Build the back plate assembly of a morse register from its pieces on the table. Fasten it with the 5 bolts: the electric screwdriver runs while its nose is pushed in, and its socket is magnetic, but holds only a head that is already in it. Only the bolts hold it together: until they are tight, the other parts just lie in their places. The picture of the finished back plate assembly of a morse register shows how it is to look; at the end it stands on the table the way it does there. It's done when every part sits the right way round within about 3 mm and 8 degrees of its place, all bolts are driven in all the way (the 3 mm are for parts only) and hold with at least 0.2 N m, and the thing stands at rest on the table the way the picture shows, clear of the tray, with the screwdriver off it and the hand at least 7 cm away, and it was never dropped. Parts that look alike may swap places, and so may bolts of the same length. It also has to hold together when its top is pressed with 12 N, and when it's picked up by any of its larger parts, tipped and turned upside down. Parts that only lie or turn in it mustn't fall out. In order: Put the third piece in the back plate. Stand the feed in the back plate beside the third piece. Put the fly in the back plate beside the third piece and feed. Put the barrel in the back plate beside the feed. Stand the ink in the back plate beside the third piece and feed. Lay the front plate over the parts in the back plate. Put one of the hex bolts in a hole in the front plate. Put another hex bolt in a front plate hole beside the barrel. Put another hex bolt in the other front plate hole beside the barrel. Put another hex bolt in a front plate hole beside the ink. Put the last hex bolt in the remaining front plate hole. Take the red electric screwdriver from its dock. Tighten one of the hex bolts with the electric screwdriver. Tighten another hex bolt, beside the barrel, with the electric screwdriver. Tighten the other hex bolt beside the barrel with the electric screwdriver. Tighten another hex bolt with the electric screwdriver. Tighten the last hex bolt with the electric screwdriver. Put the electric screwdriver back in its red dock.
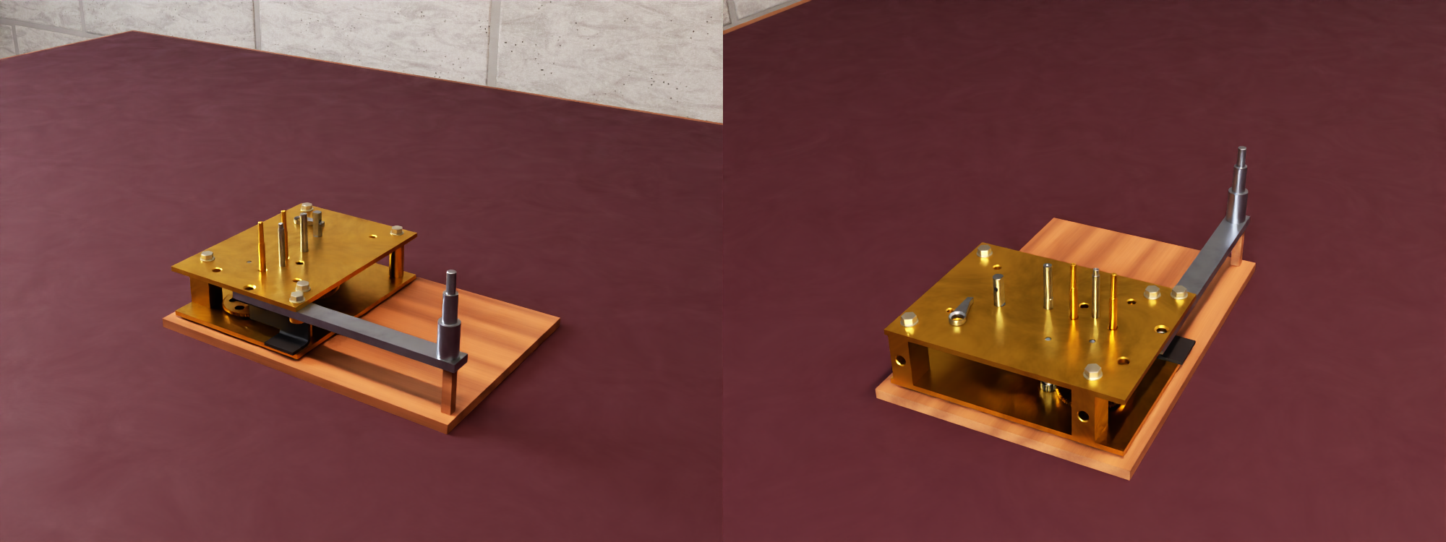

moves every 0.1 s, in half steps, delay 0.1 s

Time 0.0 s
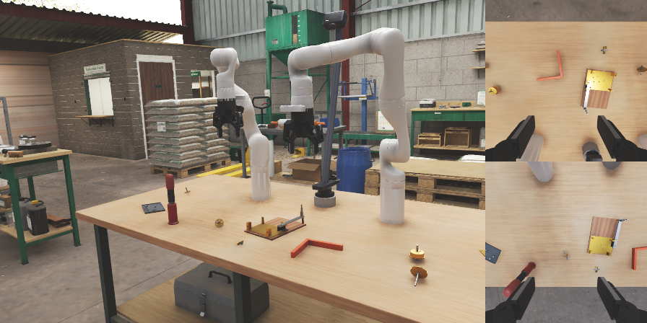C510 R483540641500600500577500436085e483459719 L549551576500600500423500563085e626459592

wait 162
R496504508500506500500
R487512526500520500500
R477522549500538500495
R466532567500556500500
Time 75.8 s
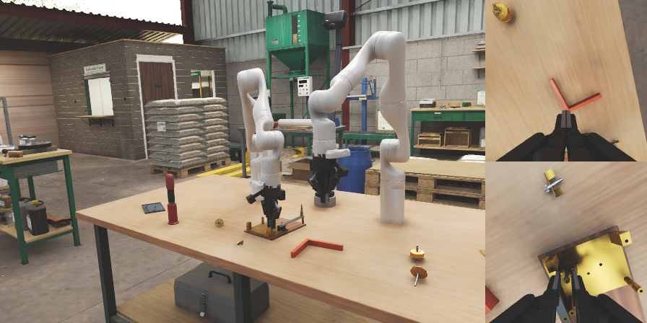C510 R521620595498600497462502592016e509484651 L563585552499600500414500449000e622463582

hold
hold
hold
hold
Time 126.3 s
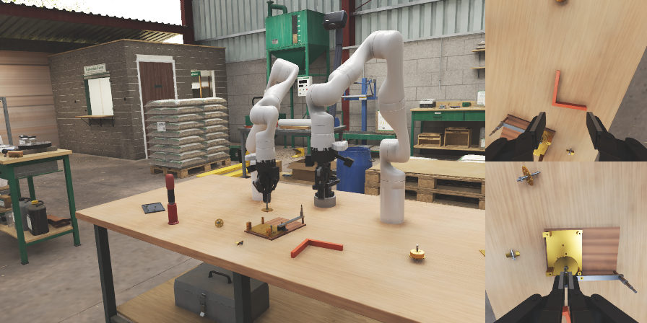C510 R518597604499600500574501568004e545476666 L562580551500600500461500408060e622462585

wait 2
R500506500
R500520500
R500538500
R500556500
R501560502
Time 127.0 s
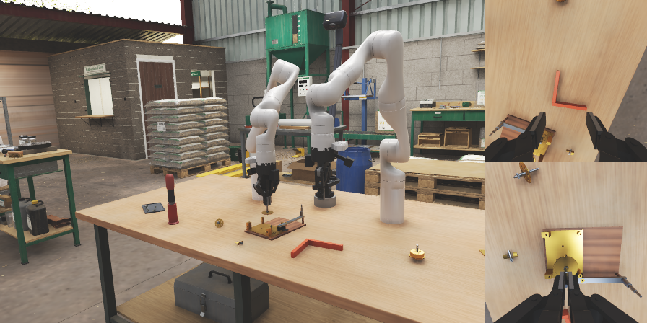C510 R518603604499600500574500568004e546479662 L562580551500600500461500408060e622462585

R501550502500500500500
R500532500
R498522501
R500514500
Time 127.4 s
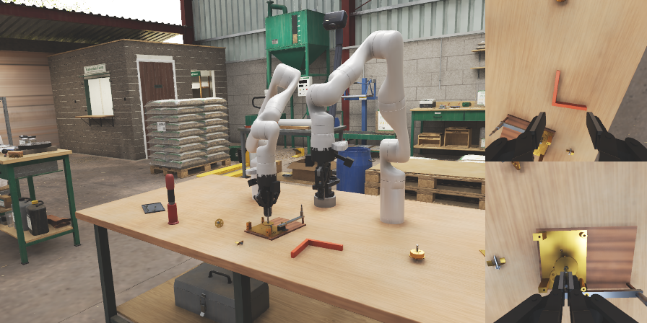C510 R518612604499600501574500568004e546483658 L562580551500600500461500408060e622462585

hold
R500500500
hold
hold
hold
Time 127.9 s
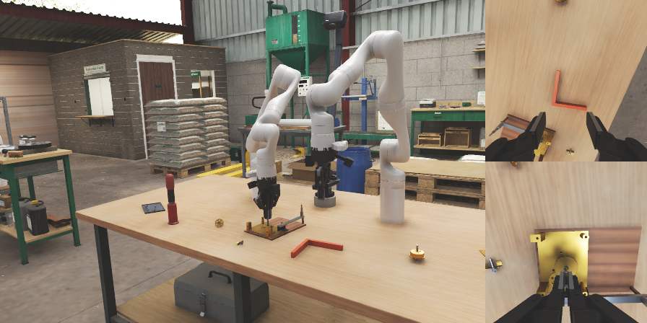C510 R518614604499600500574500568004e546483658 L562580551500600500461500408060e622462585

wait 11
R500502500
R500504500500504500500
R500506500500512500500
R500504500500518500500
R500504500500522500500
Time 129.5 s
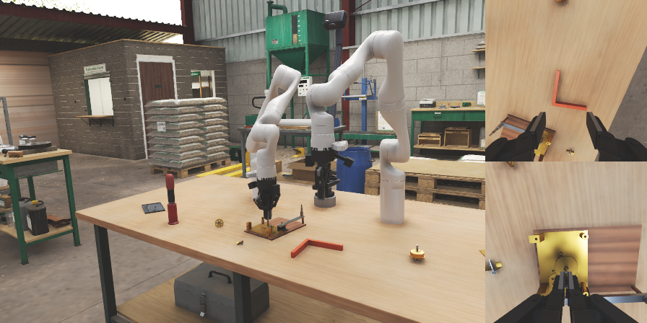C510 R518614604499600500577500563004e547484657 L562580551500600500461500408060e622462585

R500504500500522500500
R498504501500518500500
R501502502500512500500
R501500502
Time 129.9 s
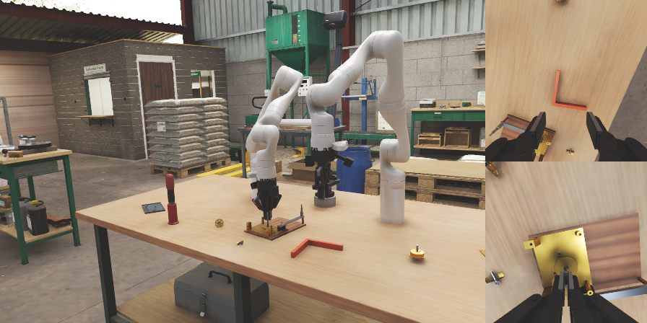C510 R518615604499600500585501553004e548485657 L562580551500600500461500408060e622462585

hold
hold
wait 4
R500502500
hold
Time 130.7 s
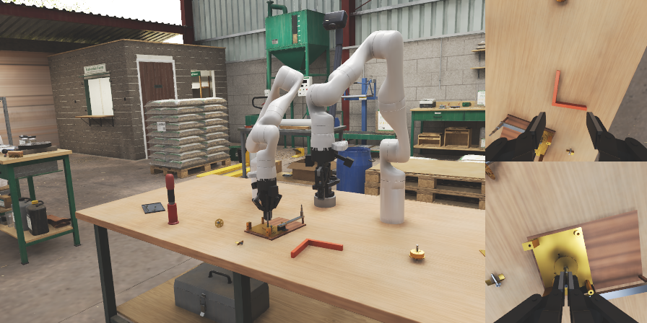C510 R518615604499600500586501551004e549485657 L562580551500600500461500408060e622462585

hold
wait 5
R500500500500500500514
R500500500500500500505
hold
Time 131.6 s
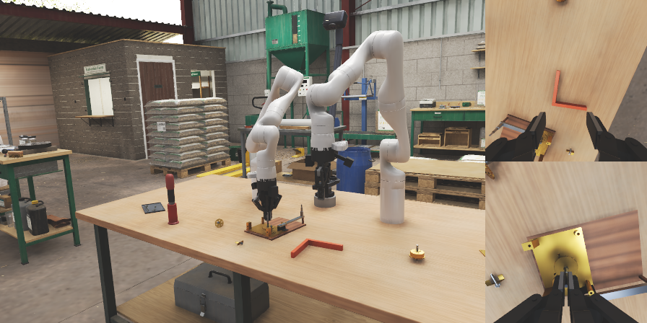C510 R518615604499600500586501551007e549485657 L562580551500600500461500408060e622462585

hold
hold
hold
hold
hold
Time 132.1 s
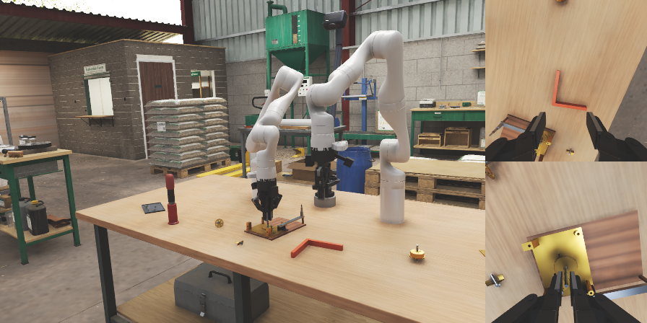C510 R518615604499600500586501551011e549485657 L562580551500600500461500408060e622462585

R500496500
R500486500
R499472498
R500460497
R502452499
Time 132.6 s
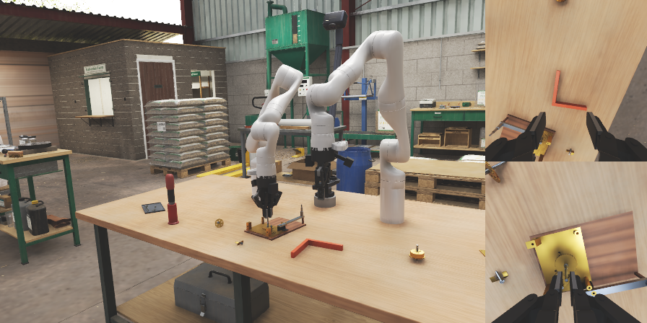C510 R518610604499600500586501551011e548482659 L562580551500600500461500408060e622462585

R503450498
R500458503503500500540
R500470503503500500540
R501482502500500500540
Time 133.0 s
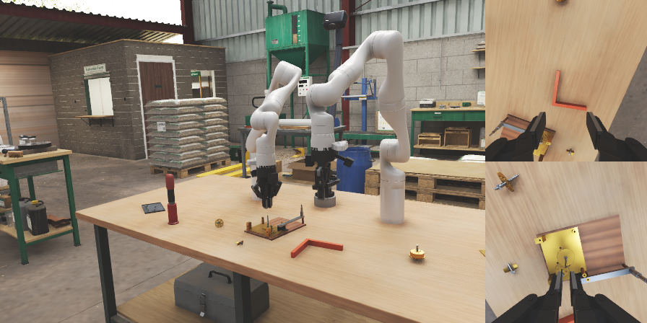C510 R518601604499600501586500551021e548479663 L562580551500600500461500408060e622462585

R501492502500500500536
hold
hold
hold
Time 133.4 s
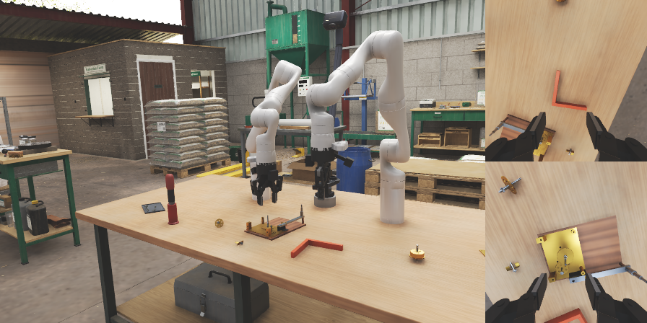C510 R518600604499600501586501551057e548478664 L562580551500600500461500408060e622462585

hold
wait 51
R498502497500500500503
R488508484500496500503
R472514468500490500503
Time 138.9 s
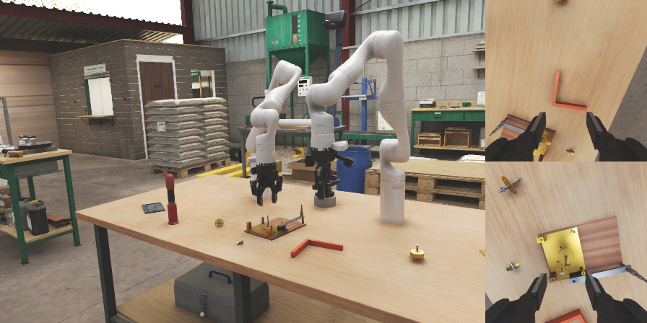C510 R517601603499600501586501552060e547479663 L562580551500600500461500408060e622462585

R452518449500484500495
R436520435499480498493
R427518427499478498500
R429516426499478498497
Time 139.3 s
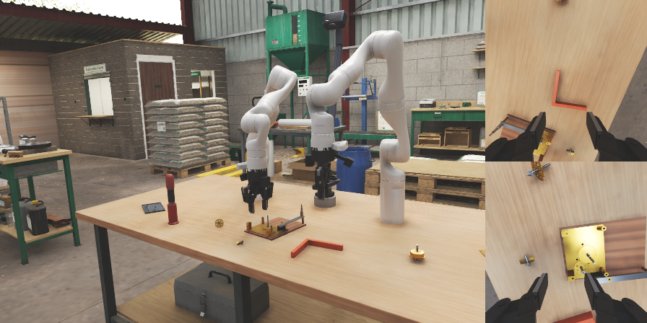C510 R505605591499600500578500563053e539486651 L562580551500600500461500408060e622462585

R434526430499476498500e447554440
R438540437499476498500
R454548452500480500500
R471542467500486500500
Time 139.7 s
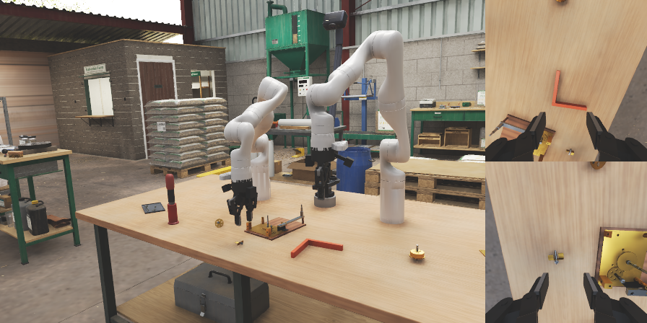C510 R494611579500600501567499574052e530495641 L562580551500600500461500408060e622462585

R489526483499492498500
R495510494497498500503
hold
hold
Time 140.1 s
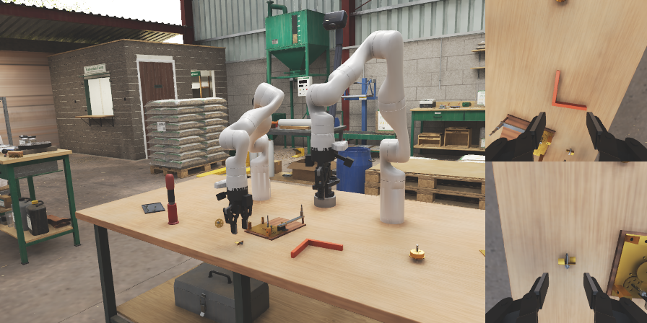C510 R491615575500600500564500577055e526501637 L562580551500600500461500408060e622462585

R501500502500500500495
hold
hold
R500500500500500500507
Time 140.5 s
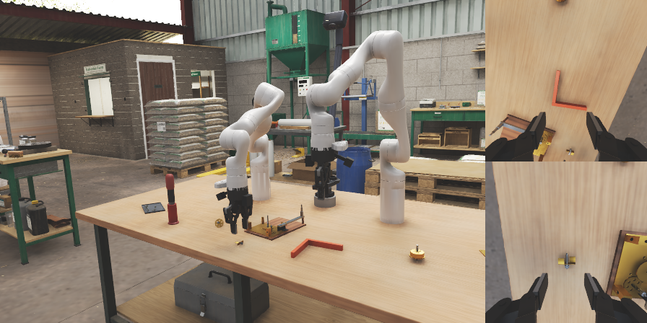C510 R491615575500600500564500577051e526501637 L562580551500600500461500408060e622462585

hold
hold
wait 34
R500506500
R501518502500498500500
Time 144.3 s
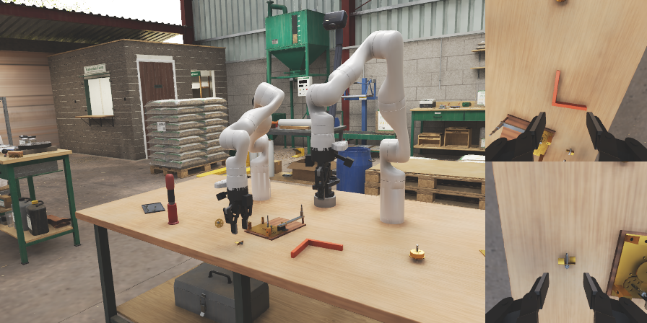C510 R491615575500600500564500577051e526501637 L562580551500600500461500408060e622462585

R501530504500496500500
R501538504500494500500
R500536503
R501534504
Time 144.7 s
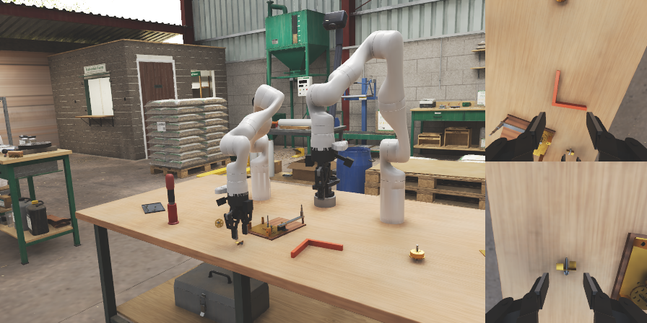C510 R492623576500600501561499579051e526504635 L562580551500600500461500408060e622462585

R500526500
R500520500
R500512500
R500504500
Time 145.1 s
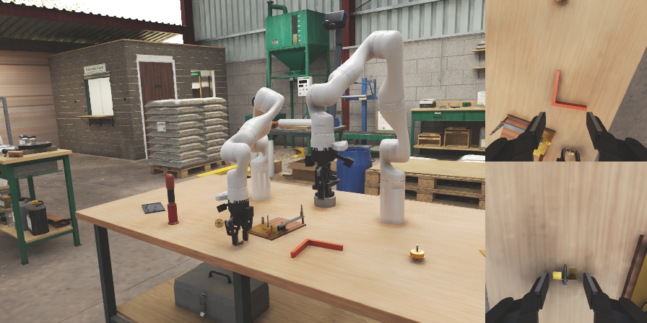C510 R491627576500600500561500579051e525506634 L562580551500600500461500408060e622462585

hold
R500500500500500500460
R500500500500500500460
R500500500500500500460
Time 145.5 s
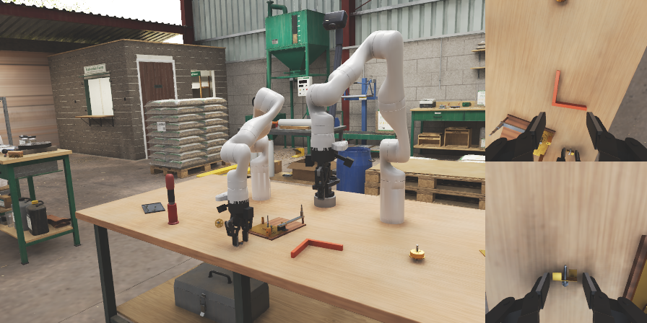C510 R492627576500600500561500579039e525506634 L562580551500600500461500408060e622462585

R501500502500500500467
hold
hold
hold
hold
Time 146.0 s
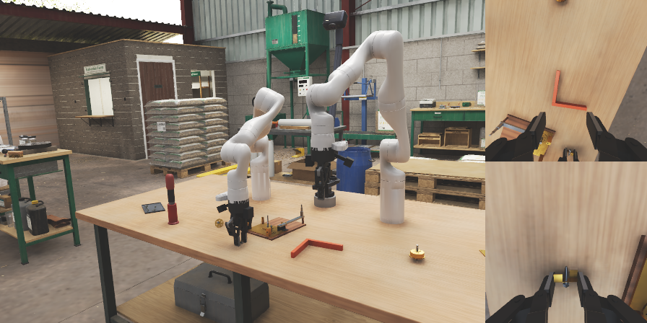C510 R492627576500600500561500579033e526506634 L562580551500600500461500408060e622462585

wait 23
R499492498
R500478497
R502458496499492498500
R506442498496478495500
R508440504493462491500e465448533
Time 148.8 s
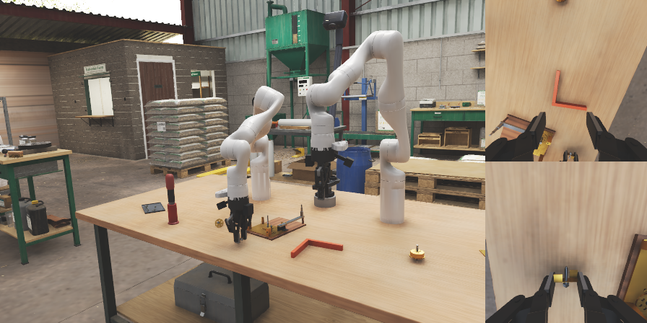C510 R492621576501600499558500582033e524501637 L562580551500600500461500408060e622462585

R513448510492448486500e431438542
R514462514490440485500e407444543
R516468513488438484500e398456542
R516470510488438484500e397468540 L494498505504504502496
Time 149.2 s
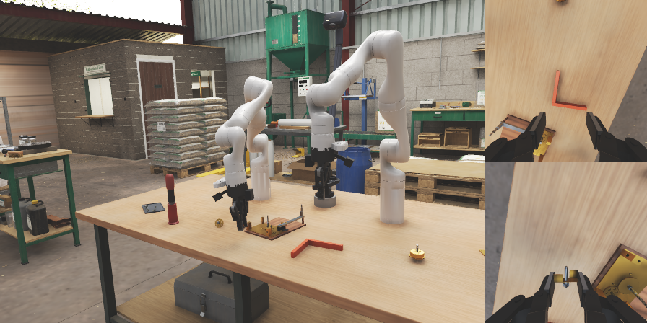C510 R495611578511599495523502597033e508490645 L562580551500600500461500408060e622462585

R516474513488438484500e394482537 L478498515512512509500
R514476512485440484500e397492538 L460494524521518517488
R513478510483442485500e399498536 L443488535530526525500
R514478512482442486500e402506537 L433484540535532528493
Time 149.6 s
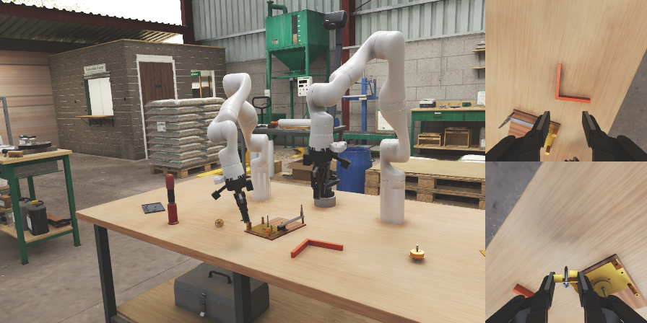C510 R498606580524597493479512597033e487487653 L556579555492599511452505412048e623464579

R517476512479442486500e402514537 L426488545538534532500
R519474511478442485500e402522537 L425490547538532536492
R519472511476442486500e402532537 L426490548537532540500e512558402
R517470509473442485500e400542535 L427488547536530543494
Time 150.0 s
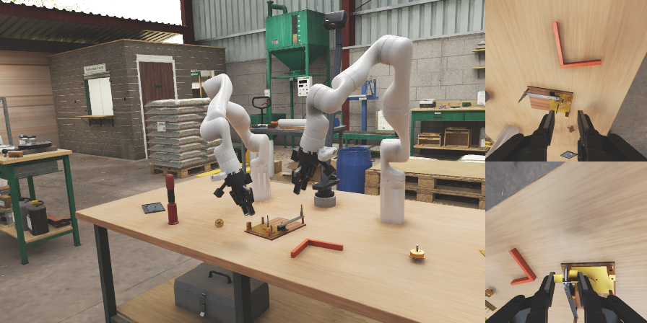C510 R501601583535593491447527580033e472489659 L543577563478591535433512427031e623470567

R517474512470442485500e400552535 L427488550537530544500
R518476514469444486500e400564535 L427488550536528546496
R517474515467446488500e411566532 L438488544528524539500
R516472513467448488500 L450488534522516531500
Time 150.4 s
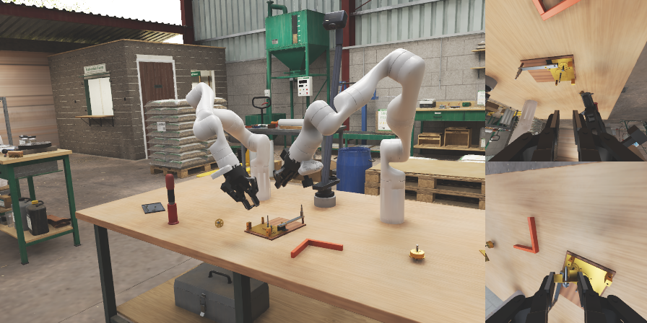C510 R505595585548587489422548539033e448503668 L526574575463567564415503448020e623489543

R516474513466450489500 L469492519515510519500
R520478515466450489500 L486498508
R517478512463452488500 L497498502502500503500
R515478509463452488500
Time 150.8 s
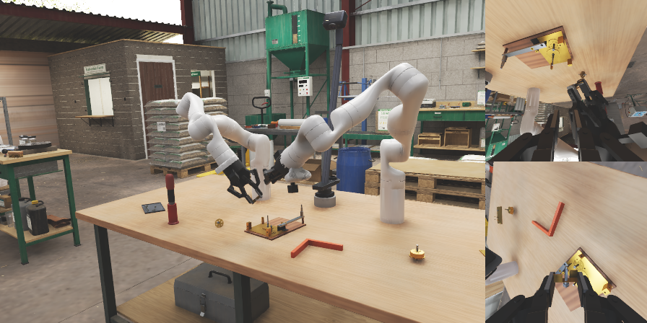C510 R508589588559580487419559494033e438511673 L520573578460557572412497453020e622495539

R515478509461454490500e460558514 L502502499
R514476512460454488500
R513478513461456490500
R510480510467462490500 L500500500
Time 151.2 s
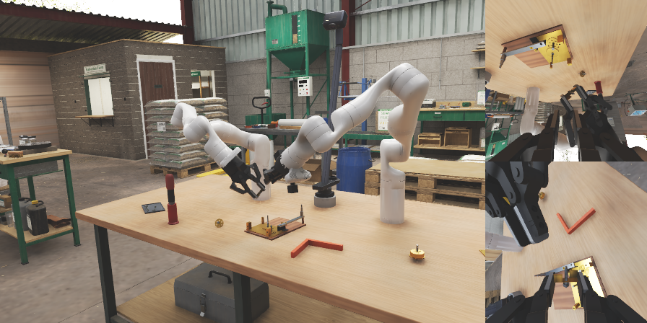C510 R511584591569571487433556452033e431522676 L521573578459557572412497453020e622495538

R509484508477472493500
R504492505486484496500
hold
hold
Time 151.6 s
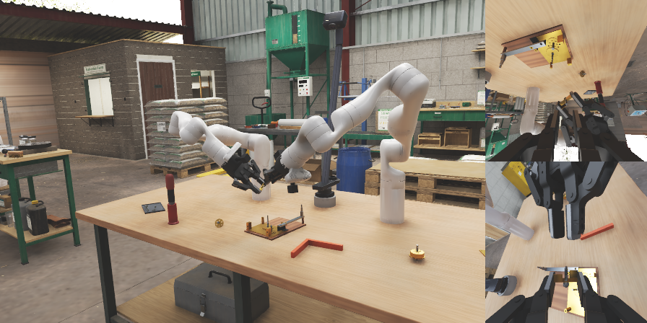C510 R512582592574566489445550433033e429527676 L521573578460557572412497453020e622495538

hold
hold
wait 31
L498500501500500500503
L495506509499500498500
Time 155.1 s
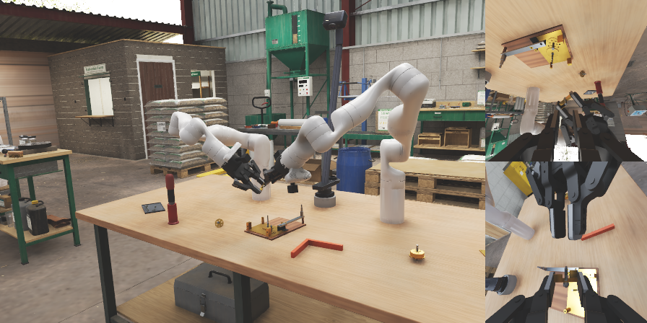C510 R512582592574566489445550433033e429527676 L521573578460557572412497453020e622495538

L489512519499500496497
L485518530499502496500
L482522529499500496500
L485520527
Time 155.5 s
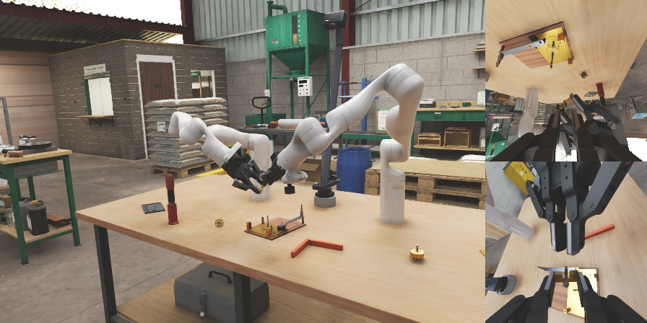C510 R512582592574566489445550433033e429527675 L518576582461558572412499453017e619495539

L489516519
L491512515
L494510512
L498504507
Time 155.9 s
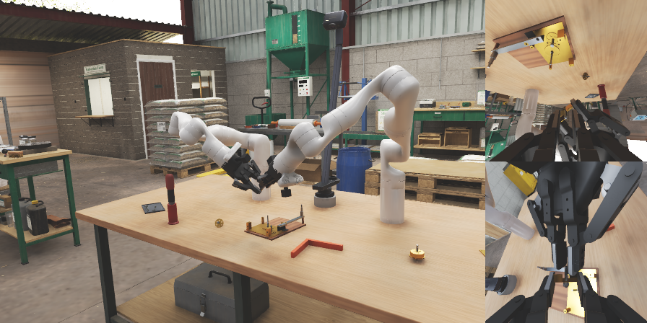C510 R512582592574566489445550433033e429527675 L516579586462559571412500453017e616496539

hold
hold
L500500500500500500483
hold
hold
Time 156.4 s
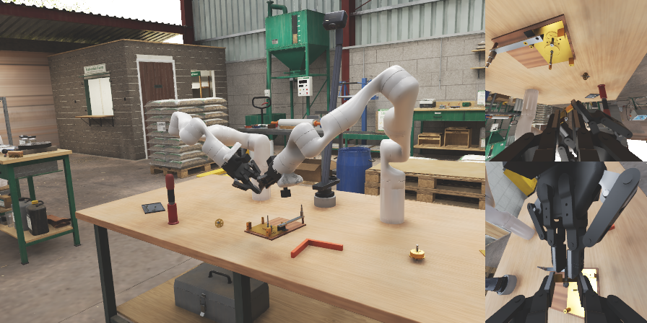C510 R512582592574566489445550433033e429527675 L516579587462559571412499453017e616497539

hold
hold
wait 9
R500500500500500500516
hold
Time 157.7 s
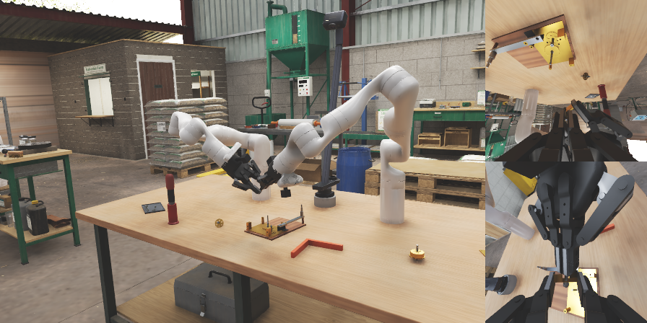C510 R512582592574566489445550433033e429527675 L516579587462559571412499453003e616497539

hold
hold
hold
R494496499
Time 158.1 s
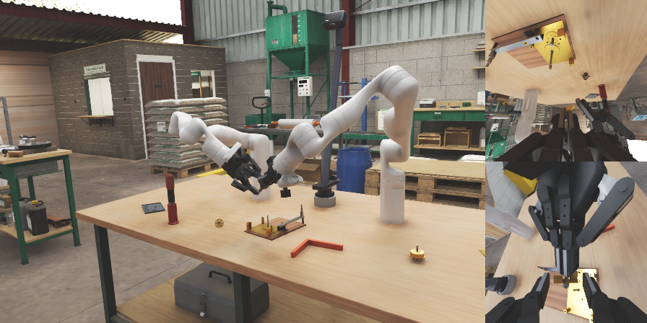C510 R512582592574566489445550433049e429527675 L516580587462559571412499453003e615497539

R486488501
R476476501
R468470505
R467470503
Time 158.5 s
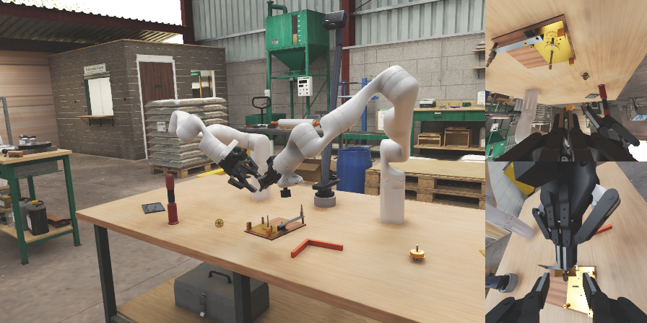C510 R508578592574566489445550433049e429525677 L516580587462559571412499453003e616497539

R472476504
R484486502
R494494502
hold
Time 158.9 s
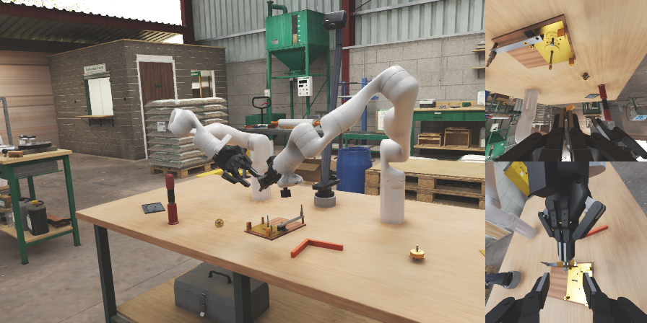C510 R504574593574566489445550433049e428524679 L516580587462559571412499453003e616497539

hold
hold
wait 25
R489502509507508505500 L500506503495496494500
R475502523514518512500 L499514508488490481500
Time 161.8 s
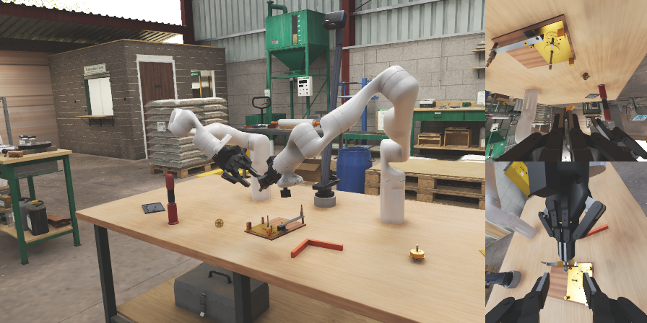C510 R503575594573568489443550435049e429523679 L516580587462560570412501452003e615496540

R460500537522528518500e507436545 L498520514482482471500e461434577
R454498549529534523500 L497526512479476463500e441420610
R450498552532538528500 L497528512476474460500e431422628
R447502552532538528500 L494528515473474460500e428436635
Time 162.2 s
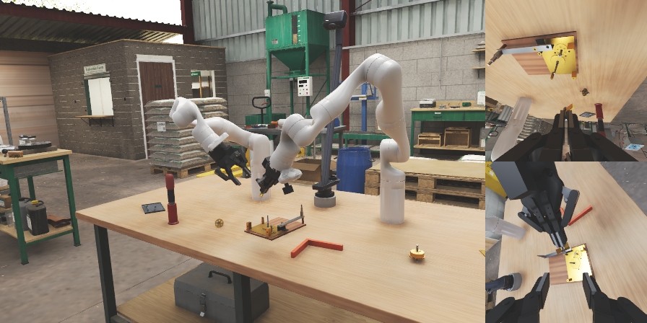C510 R495574601561578487426551456049e430512687 L515585590468574559420513441003e608485553

R448504551529538528500 L494526515472472461500e430452637
R447502549527540527500 L497526515470472465500e434464633
R452498548524540527500 L497526512470472468500e441476628
R452500548522542528500 L498526514471470469500e442490627
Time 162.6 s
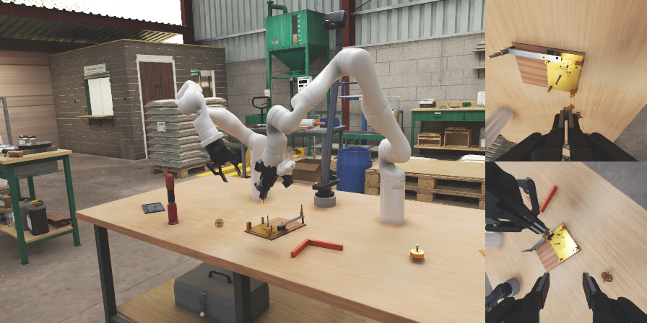C510 R483575613539592491408538495049e442490697 L515591593482592535441519421003e591474586

R452500548519542528500 L497526515469470471500e442500627
R453500547518542529500 L498526514466470470500e442512630
R450500547516544530500 L497528515465468472500e438526635
R453500547514544530500 L498530517465468472500e437542634
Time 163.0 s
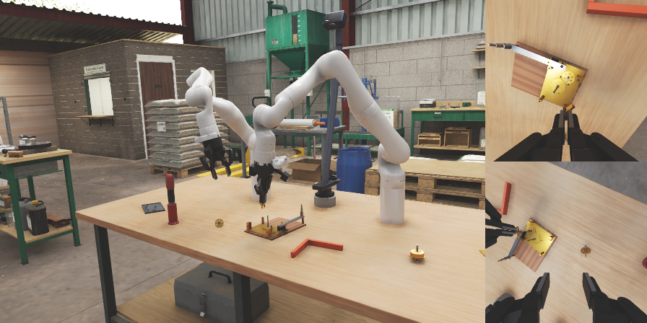C510 R473575623516598495406517529049e455476703 L514596596497599512464510407003e579477612

R458500543511540527500 L497526515469472476500
R466498537510532523500 L497520512474476480500
R480498523507518512500 L498514507484486487500
R492500509502506506500 L500508503493496495500
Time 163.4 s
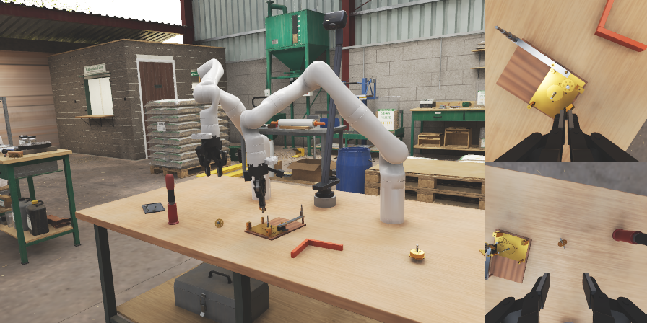C510 R466575630501600499413501550049e464470705 L513600598509599496481498402003e571483626

R498500501
hold
hold
hold
L500500500
